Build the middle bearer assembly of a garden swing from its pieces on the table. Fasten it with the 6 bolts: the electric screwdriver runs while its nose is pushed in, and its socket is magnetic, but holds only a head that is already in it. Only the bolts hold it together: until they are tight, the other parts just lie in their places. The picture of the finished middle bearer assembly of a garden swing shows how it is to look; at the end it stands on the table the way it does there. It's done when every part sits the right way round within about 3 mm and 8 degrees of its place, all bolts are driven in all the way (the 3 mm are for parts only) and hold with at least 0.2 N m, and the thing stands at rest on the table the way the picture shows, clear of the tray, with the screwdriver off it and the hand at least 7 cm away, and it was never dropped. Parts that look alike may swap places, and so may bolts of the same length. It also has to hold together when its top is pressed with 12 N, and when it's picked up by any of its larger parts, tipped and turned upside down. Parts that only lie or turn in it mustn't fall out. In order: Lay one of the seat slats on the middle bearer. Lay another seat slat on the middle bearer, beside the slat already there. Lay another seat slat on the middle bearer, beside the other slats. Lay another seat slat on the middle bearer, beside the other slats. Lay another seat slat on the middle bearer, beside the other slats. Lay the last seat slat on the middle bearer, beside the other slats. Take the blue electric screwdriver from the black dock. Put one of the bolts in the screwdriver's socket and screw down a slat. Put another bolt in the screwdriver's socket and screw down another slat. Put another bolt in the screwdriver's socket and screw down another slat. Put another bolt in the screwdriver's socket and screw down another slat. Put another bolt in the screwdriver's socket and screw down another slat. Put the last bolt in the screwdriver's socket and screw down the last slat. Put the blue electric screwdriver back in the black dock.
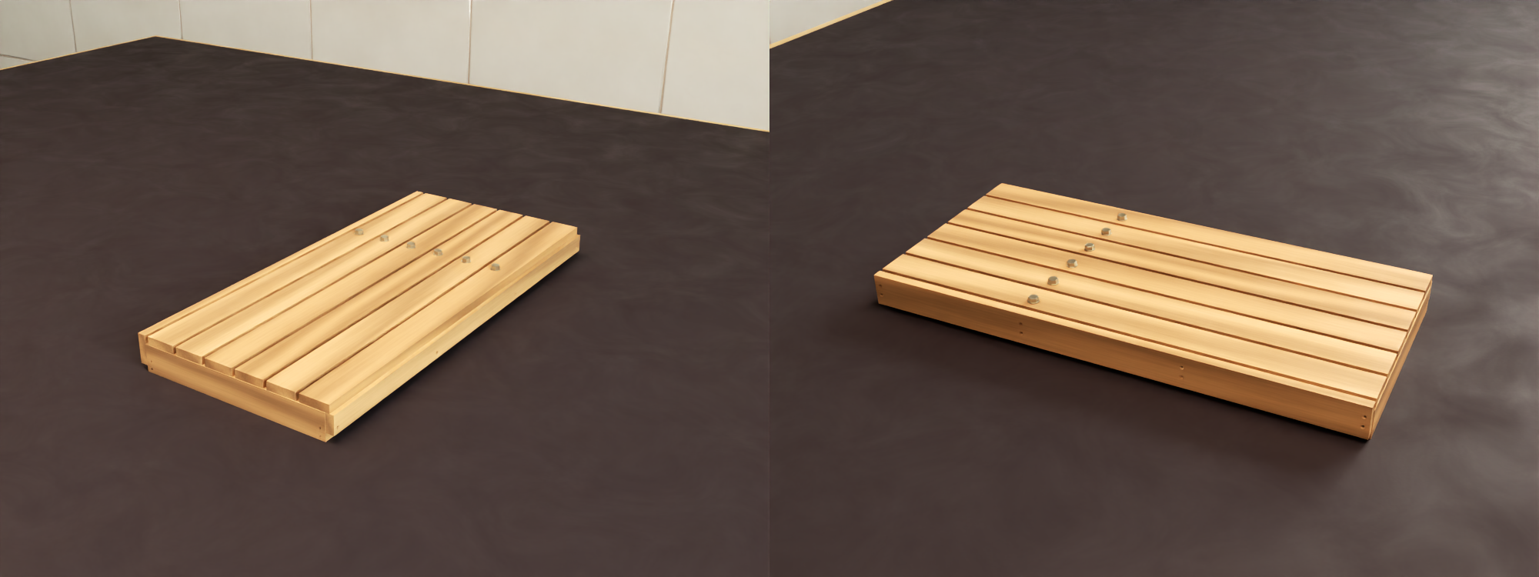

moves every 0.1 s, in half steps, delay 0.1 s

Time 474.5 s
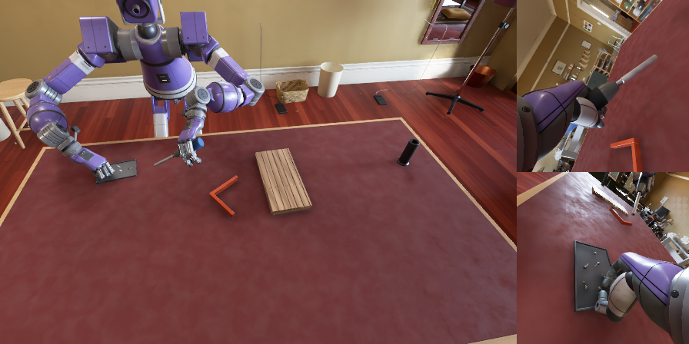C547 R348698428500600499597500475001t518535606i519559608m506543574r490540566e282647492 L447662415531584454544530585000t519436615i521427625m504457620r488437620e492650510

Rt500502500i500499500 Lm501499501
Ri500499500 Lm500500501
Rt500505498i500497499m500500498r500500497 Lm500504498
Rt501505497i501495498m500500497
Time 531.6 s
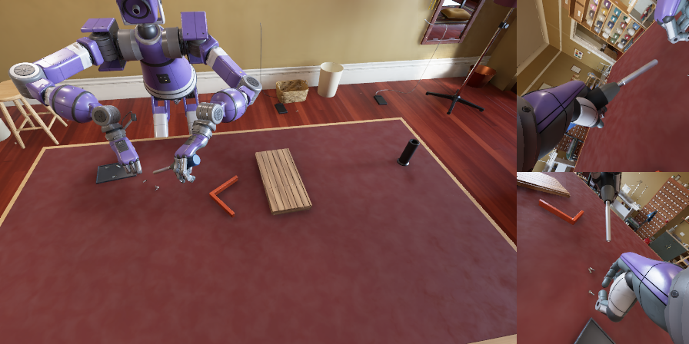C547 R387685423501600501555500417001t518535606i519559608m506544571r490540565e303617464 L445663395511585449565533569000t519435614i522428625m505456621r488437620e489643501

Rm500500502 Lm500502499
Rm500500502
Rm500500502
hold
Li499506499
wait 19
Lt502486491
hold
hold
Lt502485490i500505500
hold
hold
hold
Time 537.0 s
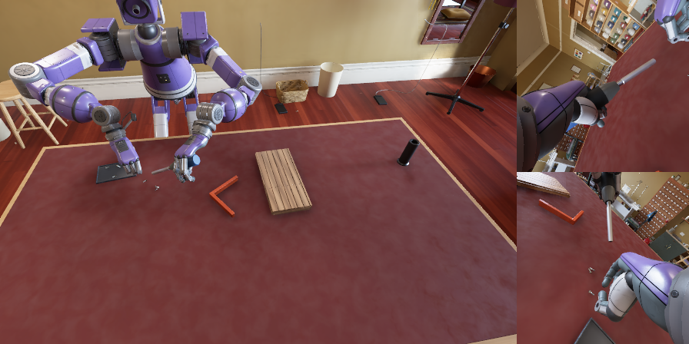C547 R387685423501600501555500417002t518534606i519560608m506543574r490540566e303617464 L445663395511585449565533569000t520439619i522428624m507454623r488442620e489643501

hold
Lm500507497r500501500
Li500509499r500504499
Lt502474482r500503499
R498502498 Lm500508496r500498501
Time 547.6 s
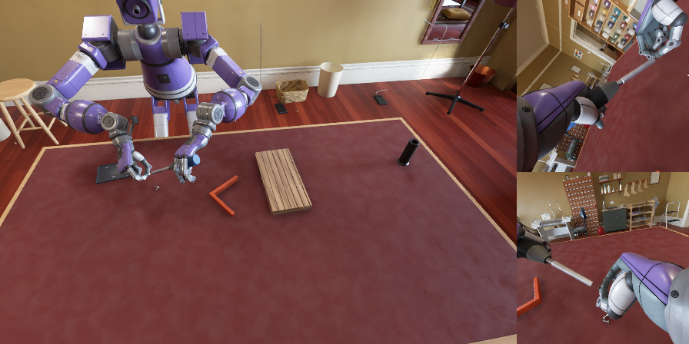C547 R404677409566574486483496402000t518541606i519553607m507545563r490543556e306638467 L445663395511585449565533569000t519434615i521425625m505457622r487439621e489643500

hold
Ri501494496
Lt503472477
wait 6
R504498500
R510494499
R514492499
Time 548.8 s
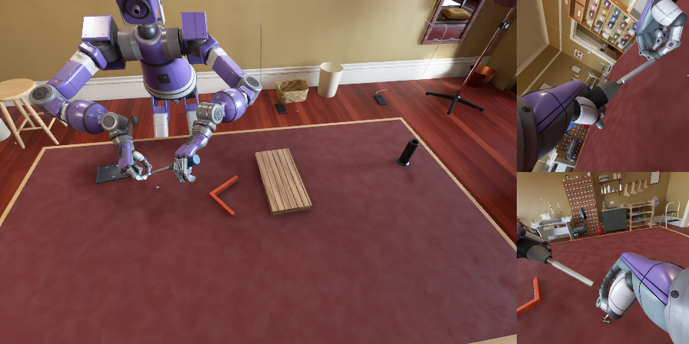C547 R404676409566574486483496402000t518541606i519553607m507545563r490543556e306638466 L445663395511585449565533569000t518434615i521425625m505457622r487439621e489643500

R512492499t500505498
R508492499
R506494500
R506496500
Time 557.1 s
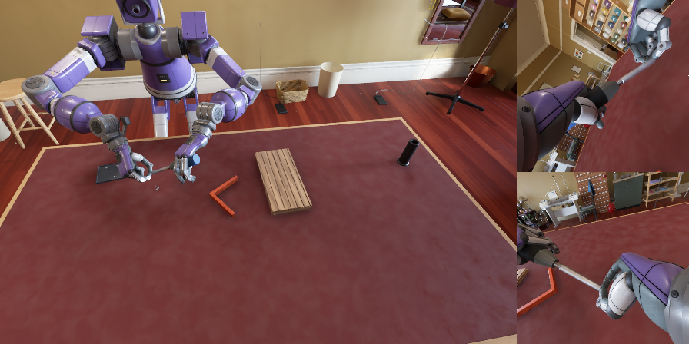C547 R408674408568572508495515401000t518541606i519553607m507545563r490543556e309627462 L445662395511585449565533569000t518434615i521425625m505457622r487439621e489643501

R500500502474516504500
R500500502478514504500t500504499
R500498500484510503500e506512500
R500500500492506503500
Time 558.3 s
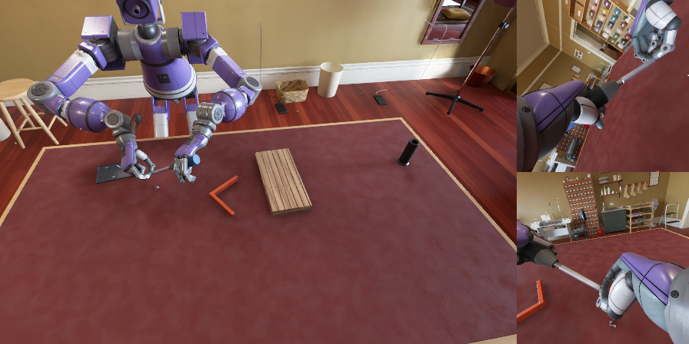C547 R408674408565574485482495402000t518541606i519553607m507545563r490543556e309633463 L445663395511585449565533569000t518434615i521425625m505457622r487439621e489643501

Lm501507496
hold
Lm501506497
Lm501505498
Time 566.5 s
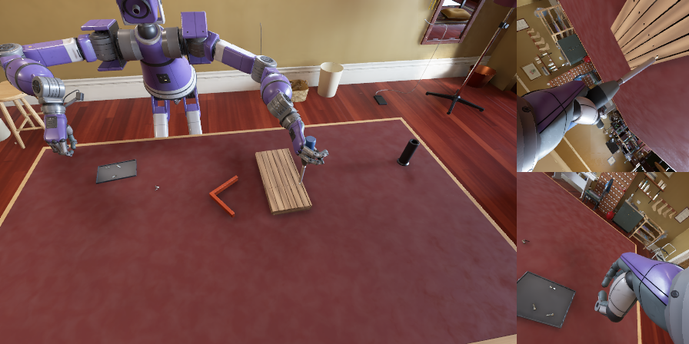C547 R335663424500600499516499401002t518534606i519560608m507544574r490540566e271612495 L555651413593527474533475591000t518434615i521425625m505457621r487439621e506630519

hold
L500504500
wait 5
L500500500
L498498500
L496496500
L496494500
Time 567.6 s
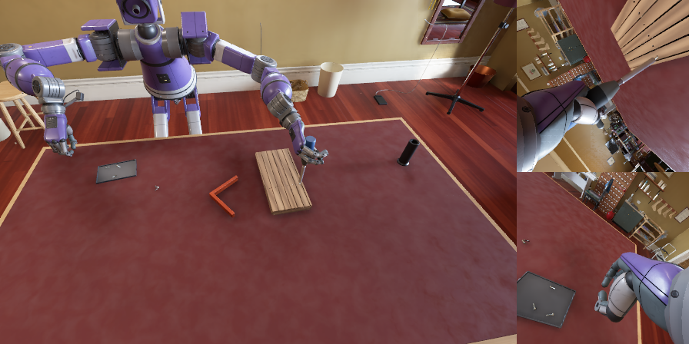C547 R335663424500600499516499401002t518534606i519560608m507544574r490540566e271612495 L555651413592528474533475591000t518434615i521425625m505457621r487439621e506630519

L500496500
hold
L500502500
L500504500
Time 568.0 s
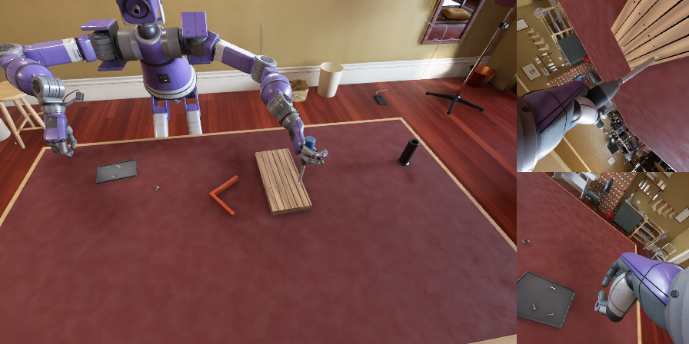C547 R335663424500600499516499401002t518534606i519560608m507544574r490540566e271612495 L555651413593527474533475591000t518434615i521425625m505457621r487439621e506630519

hold
hold
hold
L498498500m501507496
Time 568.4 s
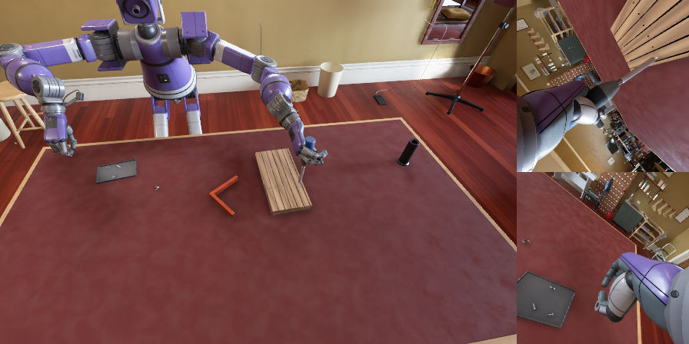C547 R335663424500600499516499401002t518534606i519560608m507544574r490540566e271612495 L555651413593528474533475591000t518434615i521425625m505457621r487439621e506630519

hold
hold
Lm501506497
hold
L500502500
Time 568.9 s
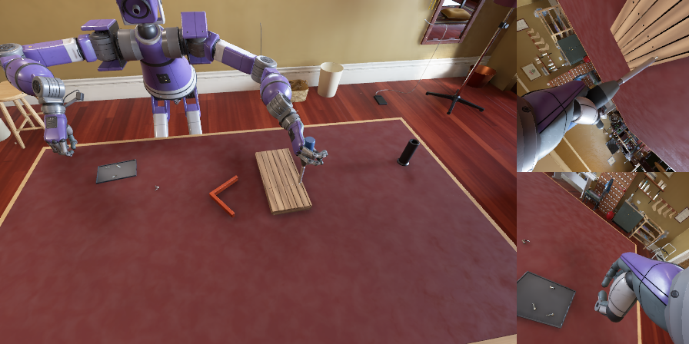C547 R335663424500600499516499401002t518534606i519560608m507544574r490540566e271612495 L554651413593527474533474591000t518434615i521425625m504457621r487439621e506630519

L500504500i499510500
L500508500
L500508500
L500508500i500512498
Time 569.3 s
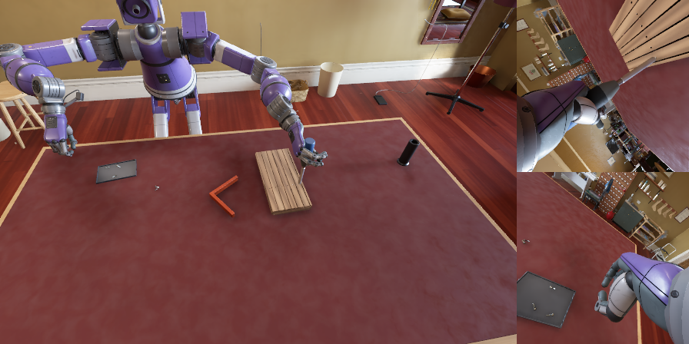C547 R335663424500600499516499401002t518534606i519560608m507544574r490540566e271612495 L555653413593527474533475591000t518434615i521424625m504457621r487439621e505631519

L498508500
L498512500i500511499
L500514500t504472477i500509500
L500512500
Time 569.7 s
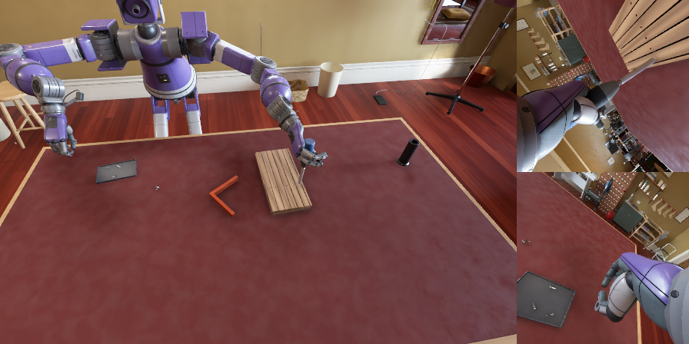C547 R335663424500600499516499401002t518534606i519560608m507544574r490540566e271612495 L554654413592528474533475591000t518434615i521425625m504457621r487439621e505631519

L500512500
L500514500i500512498
hold
Li500511499
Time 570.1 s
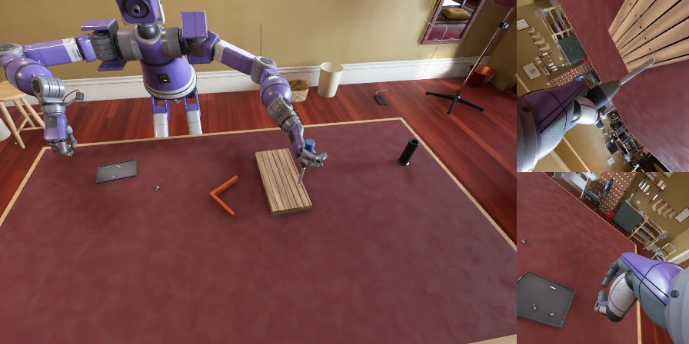C547 R335663424500600499516499401002t518534606i519560608m507544574r490540566e271612495 L555654413592528474533475591000t518434615i521426625m504457621r487439621e505631519

Li500508500
hold
Li500510499
L498512500
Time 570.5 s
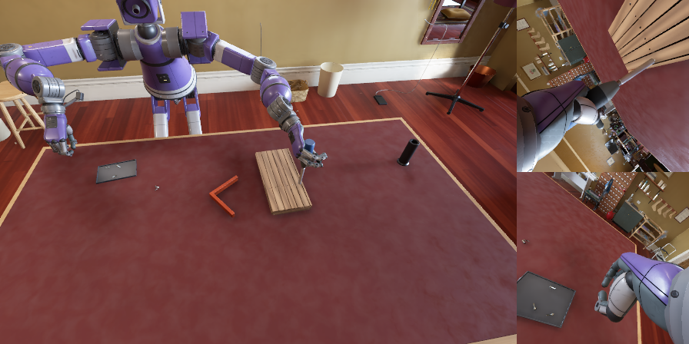C547 R335663424500600499516499401002t518534606i519560608m507544574r490540566e271612495 L555654413592528474533475591000t518434615i521425625m504457621r487439621e505631519

Li500511499
Li500510499
Lm501505497
hold
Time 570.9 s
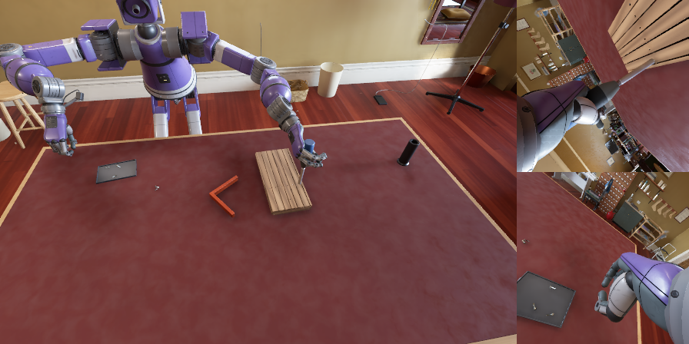C547 R335663424500600499516499401002t518534606i519560608m507544574r490540566e271612495 L554654413592528474533475591000t518434615i521425625m504457621r487439621e505631519

Lm501505498
Lm501504499
L498512500
Lm501505497
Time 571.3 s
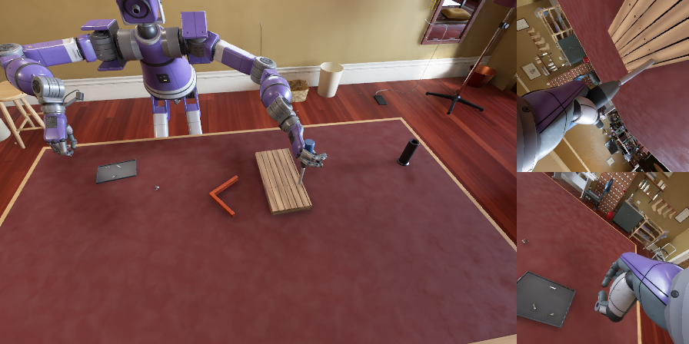C547 R335663424500600499516499401002t518534606i519560608m507544574r490540566e271612495 L554654413592528474533475591000t518434615i521425625m504457622r487439621e505631519

Lm501506496
L500512500m501507496
Lm500508496
L498514500
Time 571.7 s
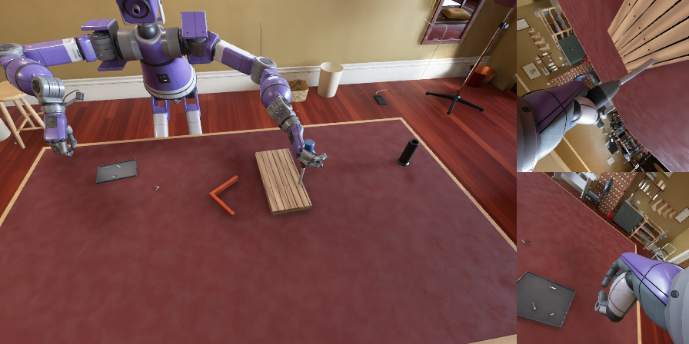C547 R335663424500600499516499401002t518534606i519560608m507544574r490540566e271612495 L554655413592528474533475591000t518434615i521425625m505457621r487439621e505632519

Lm501505497
Lm501505498
Lm501504498
L500512500m501504499
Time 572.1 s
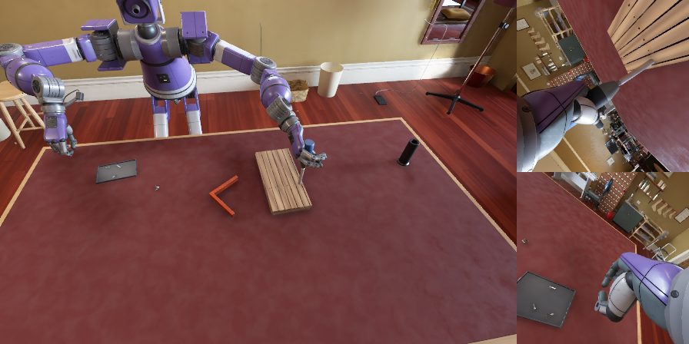C547 R335663424500600499516499401002t518534606i519560608m507544574r490540566e271612495 L554655413592528474533475591000t518434615i520425625m504457621r487439621e505632520

hold
Lm501505498
hold
L500510498m501507495
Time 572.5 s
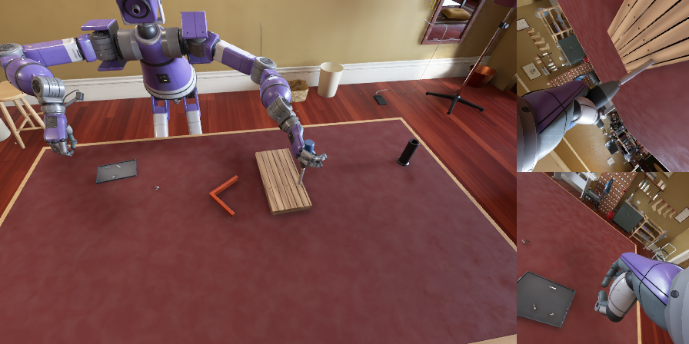C547 R335663424500600499516499401002t518534606i519560608m507544574r490540566e271612495 L554655413592528474533475591000t519434615i521425625m506456623r487439621e505632520

L500512498i500509499m499510494
Lt502472477m500509495
Lm500506497
Lm501505498
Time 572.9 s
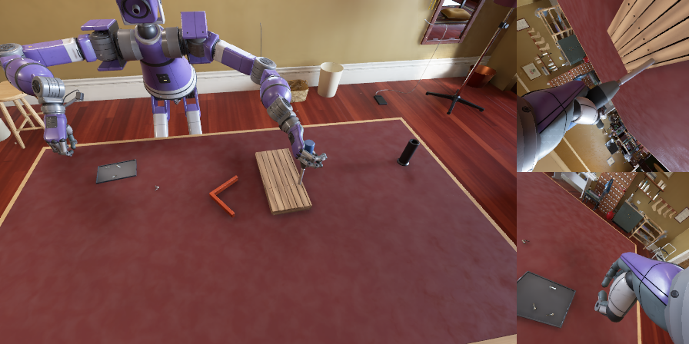C547 R335663424500600499516499401002t518534606i519560608m507544574r490540566e271612495 L555655413592528474533475591000t518434615i521426625m504458621r487439621e505632519

hold
hold
hold
L498512500
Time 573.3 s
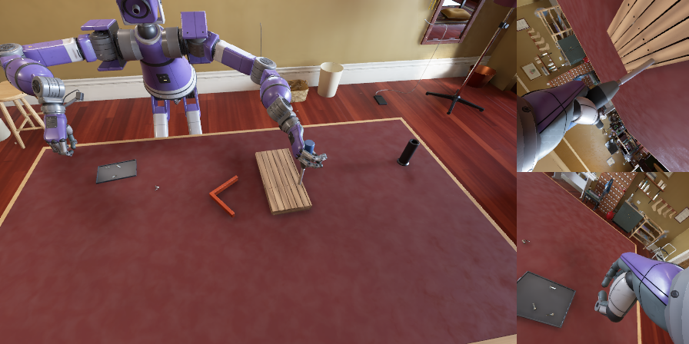C547 R335663424500600499516499401002t518534606i519560608m507544574r490540566e271612495 L555655413592528474533475591000t518434615i521425625m504457622r487439621e505632519

hold
Li500510499
L500512500
hold
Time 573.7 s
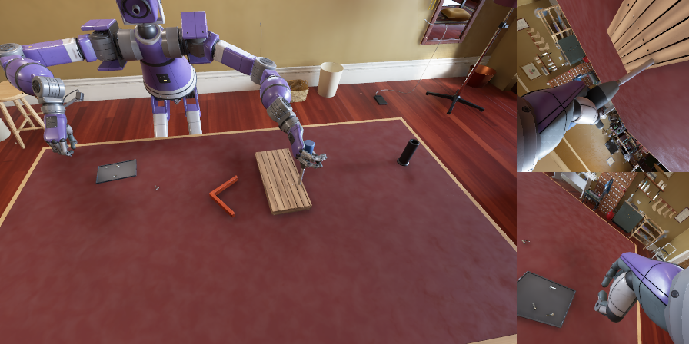C547 R335663424500600499516499401002t518534606i519560608m507544574r490540566e271612495 L554655413592528474533475591000t518434615i520425625m504457622r487439621e505632519

L500512500
hold
L500512500
hold
hold
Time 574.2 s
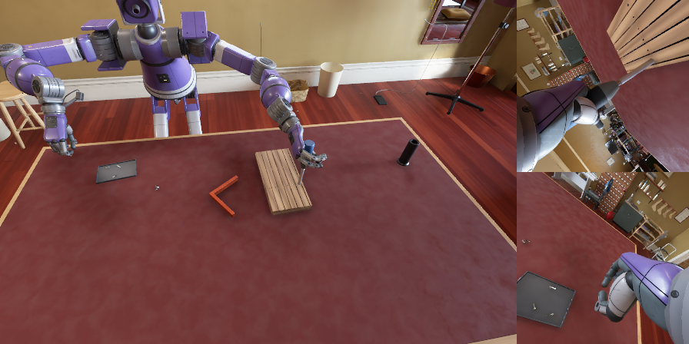C547 R335663424500600499516499401002t518534606i519560608m507544574r490540566e271612495 L555655413592528474533475591000t518434615i520425625m504457622r487439621e505632519

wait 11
Lt503472478
hold
hold
Lt504471477
Lt504471476
hold
hold
Lt504472477m502506496
hold
hold
Lm501505498
hold
hold
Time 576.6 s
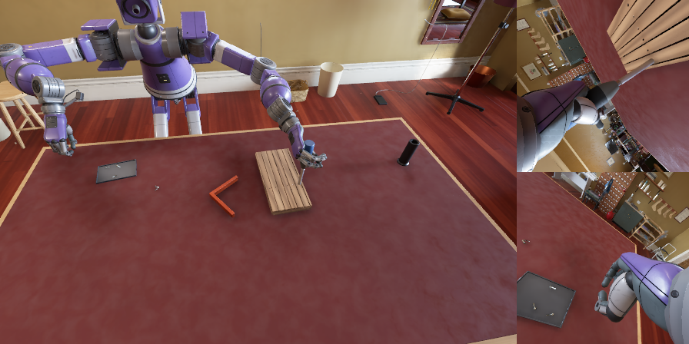C547 R335663424500600499516499401002t518534606i519560608m507544574r490540566e271612495 L555655413592528474533475591000t517434615i520425625m505457621r487439621e505632519

Lm500507496
hold
hold
hold
hold
hold
hold
hold
hold
hold
hold
hold
Lt504472477
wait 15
Li501509500
hold
Li500510499m500507497
Li500511499
hold
Lm500506497
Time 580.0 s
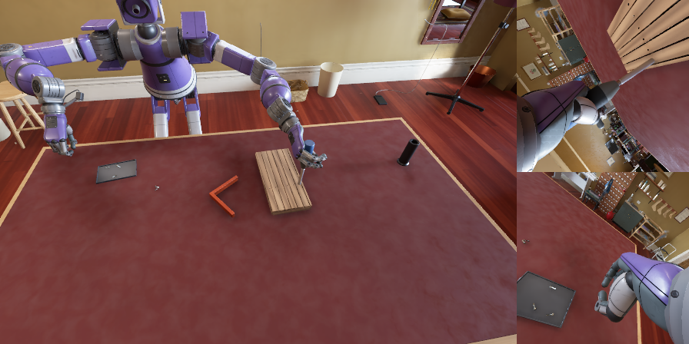C547 R335663424500600499516499401002t518534606i519560608m507544574r490540566e271612495 L555655413592528474533476591000t518434615i521425625m505457622r487439621e505632519

hold
Lm500507496
Lm500508495
hold
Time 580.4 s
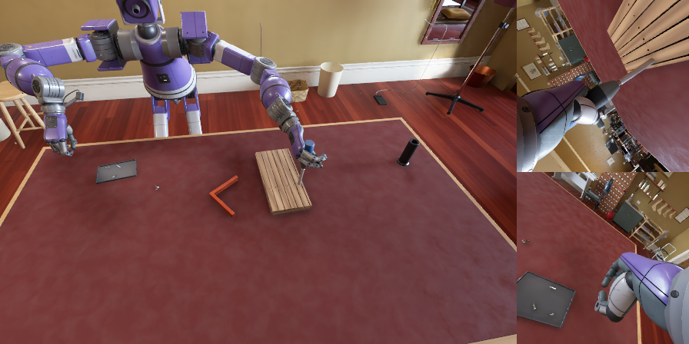C547 R335663424500600499516499401002t518534606i519560608m507544574r490540566e271612495 L555655413592528474533476591000t519434615i522425625m505457621r487439621e505632519

Lm500506497
Lm500504499
hold
Lm500508496
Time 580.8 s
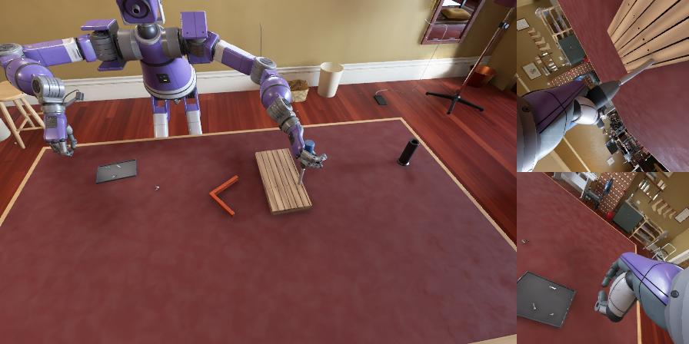C547 R335663424500600499516499401002t518534606i519560608m507544574r490540566e271612495 L555655413592528474533476591000t520434615i522425625m506456622r487439621e505632519

Lm499510494
Lm500509495
Lm500505497
Lm500503499
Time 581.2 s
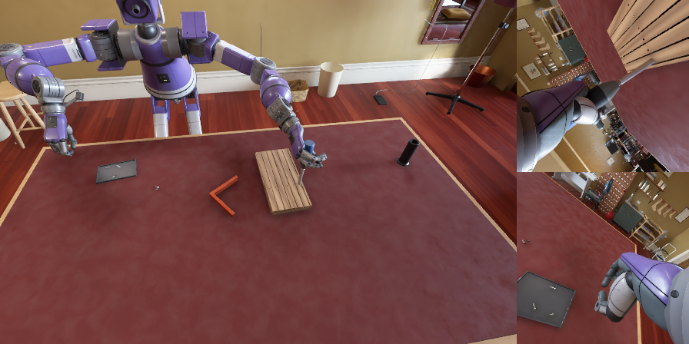C547 R335663424500600499516499401002t518534606i519560608m507544574r490540566e271612495 L555655413592528474533476591000t518434615i521425625m505458621r487439621e505632519

Lm500504499
Lm500505498
Lm501505498
Li500510499m500508495
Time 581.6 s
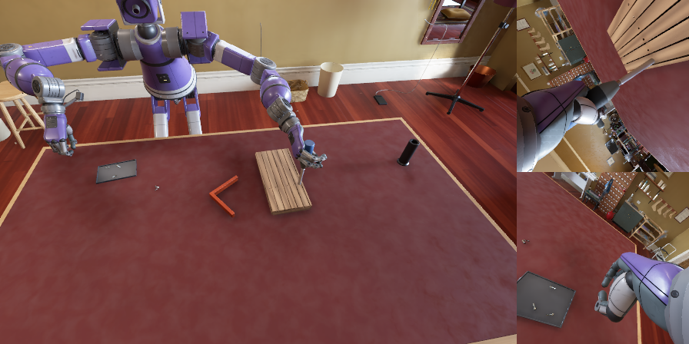C547 R335663424500600499516499401002t518534606i519560608m507544574r490540566e271612495 L555655413592528474533476591000t520434615i521425625m506456622r487439621e505632519

Lt501472477m499511493
Lm500510494
Lm500506497
Lm500503499
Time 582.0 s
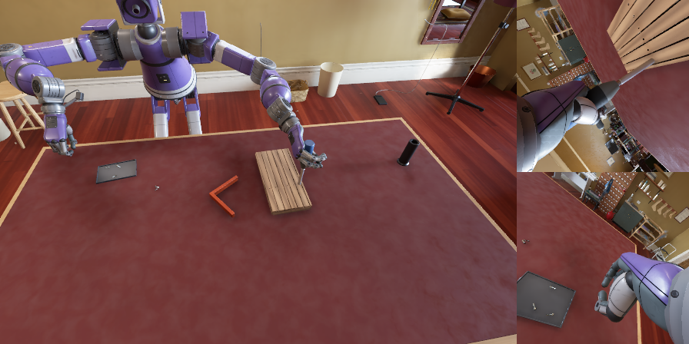C547 R335663424500600499516499401002t518534606i519560608m507544574r490540566e271612495 L555655413592528474533476591000t518434615i521425625m505458621r487439621e505632519

hold
Lm500505498
hold
Lm500506497
Lm499509495
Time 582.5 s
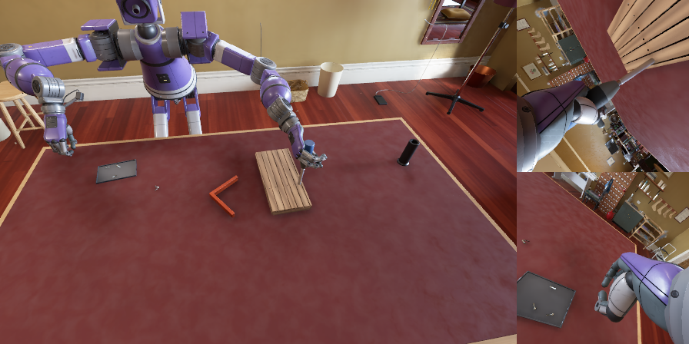C547 R335663424500600499516499401002t518534606i519560608m507544574r490540566e271612495 L555655413592528474533476591000t520434615i522425625m506456622r487439621e505632519

hold
hold
Lm500506497
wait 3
R502502500500496500500 L500510500
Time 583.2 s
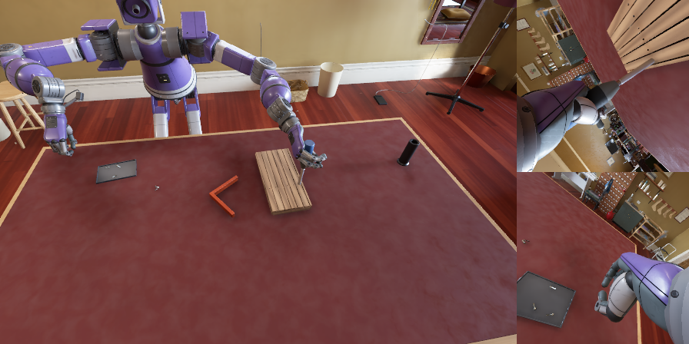C547 R335663424500600499516499401002t518534606i519560608m507544574r490540566e271612495 L555655413592528474533476591000t518434615i521425625m505457621r487439621e505632519

R508506501500484500500 L498504500502500500500
R512510503502474500500 L498500504500500500500
R512512505502468500500 L503500508494500502500
R512514505500464500500 L507502516488502505500
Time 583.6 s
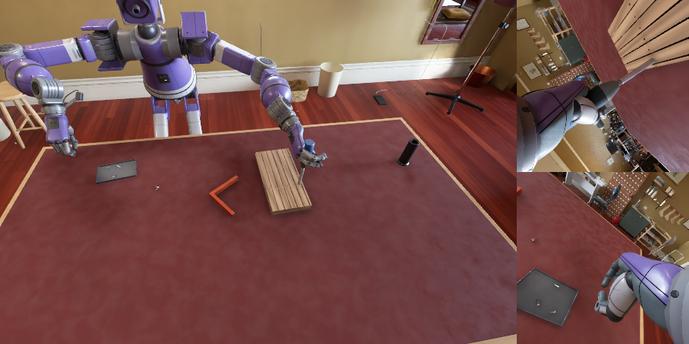C547 R337664425500600500527500404002t518534606i519560608m507544574r490540566e271613496 L555654413592528474533476591000t518434615i521425625m505457621r487439621e505631520

R514514505500462500500e498496502 L510504529481502507500
R514512505500464500500 L513506537475500510500
R514512505500464498500 L513508539473500510500
R515516507500464498500 L511510537473500510500
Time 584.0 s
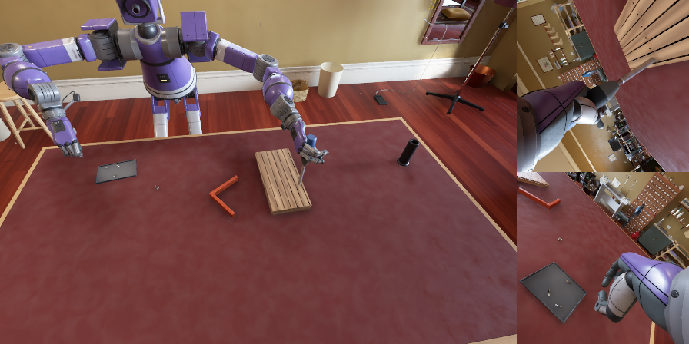C547 R340667426500600500553500415002t518534606i519560608m507544574r490540566e271613496 L557655419591529469534491593000t519434615i521425625m505457621r487439621e508632528

R514516505500464500500 L511512537471500512500e508512548
R514516505500464500500 L510506531475500512500
R514516505500464500500 L507494519484502507500
R514514505500462500500 L493486511492502507500
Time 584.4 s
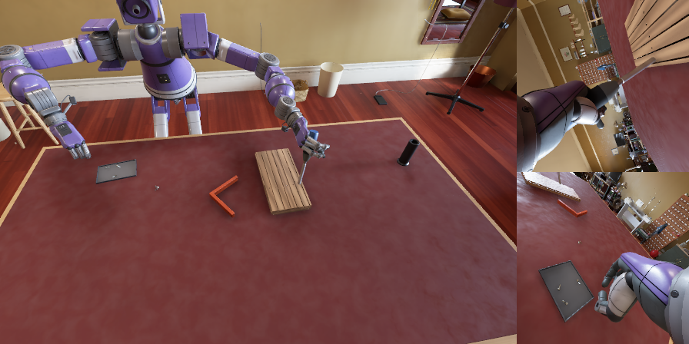C547 R343671427500600500574500432002t518534606i519560608m507544574r490540566e272614494 L559657426589529464534513593000t519434615i521425625m505457621r487439621e509635538

R514516505500462500500e511498481 L473486508499502510500
R512516505500464500500 L448492508503504514500
R512514505500464500500 L428500507507506518500
R515516507502464500500 L416504504508508521500
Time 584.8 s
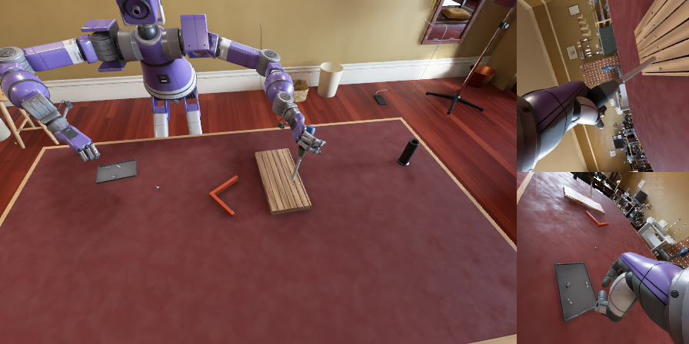C547 R346674428500600500590500456002t518534606i519560608m507544574r490540566e274614490 L553655428585534461535518592000t519434615i521425625m505457621r487439621e511632543

R514516505500464500500 L410506503508508523500
R514516505500462500500 L406506503508508523500
R514516505500462500500 L406504503506508522500m500505498
R514516505500464500500 L404504503506508524500
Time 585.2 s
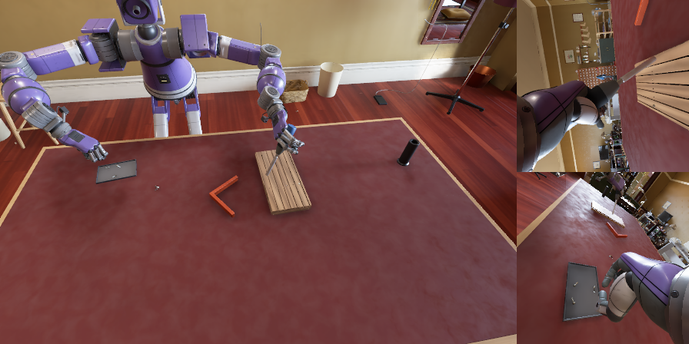C547 R350678429500600500599500483002t518534606i519560608m507544574r490540566e278617485 L534657429577549458538518591000t519434615i521425625m505457621r487439621e512629545

R512516505500464500500 L408502505508510523500m500507496
R514516505500464500500 L410500505506510524500m499510494
R514516505500464500500e528504472 L406504505506510524500e499502490
R514514505500464500500 L408506503506510522500m500506498
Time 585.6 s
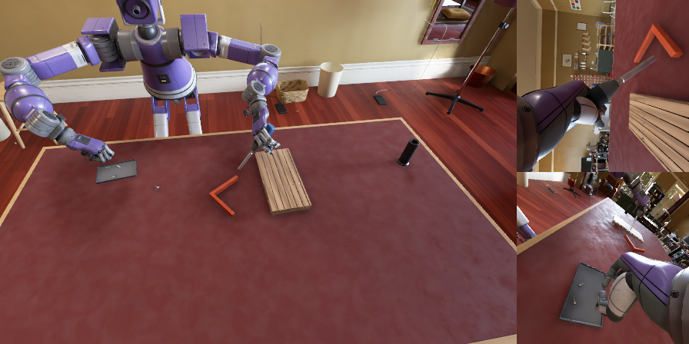C547 R353681430500600500599500511002t518534606i519560608m507544574r490540566e283620479 L512658430564563456541521589000t519434615i522425625m505457621r487439621e512629544

R514514505500464500500 L406506505506510524500m500504499
R514516505500464500500 L408506507504510524500m500505498
R512516505500464502500 L410502507504510524500m500508495
R515516507500464502500 L410504507504510524500m499510494
